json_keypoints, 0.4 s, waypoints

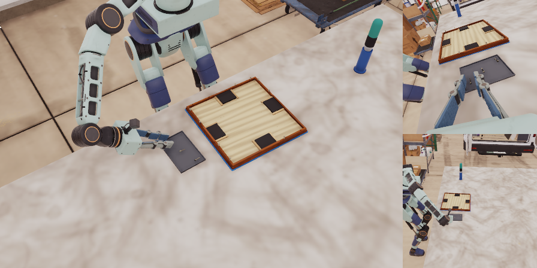R 447 -303 37, 9 81 -57, 99 -12 0, 24. Base. Camera 1214 -657 1099, -53 34 -78, 56 83 -1
{"arm": {"points": [435.3, -400.8, 106.0, 424.5, -300.5, 37.4, 468.5, -305.7, 37.2]}, "base": [0.0, 0.0, 0.000]}

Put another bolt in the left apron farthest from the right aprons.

{"arm": {"points": [430.9, -400.2, 96.1, 426.6, -300.7, 27.3, 457.5, -304.3, 27.2]}, "base": [0.0, -0.5, 0.000]}
